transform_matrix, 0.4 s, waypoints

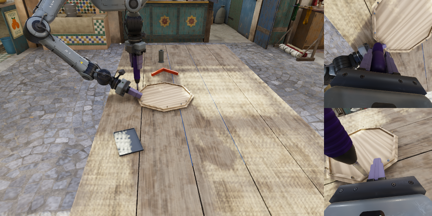R 417 -33 37, 47 76 -44, 85 -52 0, 0. L 377 -28 190, -1 0 -100, 86 51 -1, 34. Base. Camera 1377 -333 595, -77 35 -54, 41 91 1
right matrix: 0.230 0.851 0.471 0.417 0.378 -0.524 0.763 -0.033 0.897 0.003 -0.442 0.037; gripper: 0.000
left matrix: -0.513 0.859 -0.008 0.377 0.859 0.513 -0.001 -0.028 0.003 -0.007 -1.000 0.190; gripper: 0.034
base: 0.000 0.000 0.000

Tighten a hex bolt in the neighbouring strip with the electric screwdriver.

right matrix: 0.244 0.852 0.464 0.414 0.385 -0.524 0.760 -0.034 0.890 -0.006 -0.456 0.032
left matrix: -0.511 0.859 0.001 0.376 0.859 0.511 -0.006 -0.027 -0.006 -0.002 -1.000 0.187; gripper: 0.001
